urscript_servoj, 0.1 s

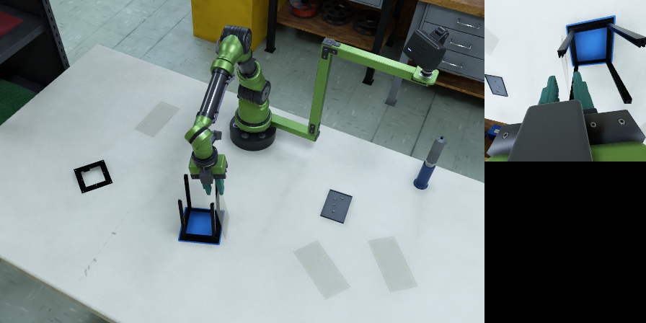R joints 2 20 11 91 -19 84 -39, 414 82 198, -6 15 -99, 36 -92 -16, 26. Camera 1149 536 1326, -58 -29 -76, -46 89 1
servoj([0.0388, 0.3478, 0.1981, 1.5954, -0.3333, 1.4710, -0.6819])
rq_move(184)

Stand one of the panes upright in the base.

servoj([0.0383, 0.3491, 0.1979, 1.5970, -0.3329, 1.4681, -0.6804])
